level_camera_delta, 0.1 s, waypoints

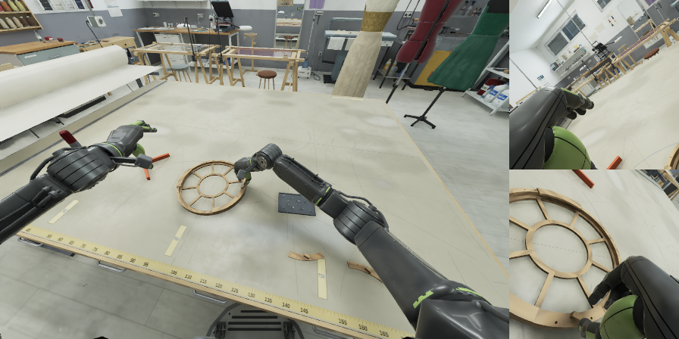R -49 536 467, -5 100 1, -71 -4 70, 10, tips 15 29 124, 15 64 125, 7 44 74, -10 40 66, -21 39 59. L -324 329 424, -3 82 57, 5 58 -82, 96, tips 15 12 123, 21 -106 124, 4 -106 125, -13 -107 122, -28 -104 102. Base. Head 0 45. Camera 1365, 0 71 70, 100 0 0

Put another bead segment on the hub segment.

R500482501500500500499t500500500i500500500m500499500r500500500l500500500 L500500500t500500500 E502500
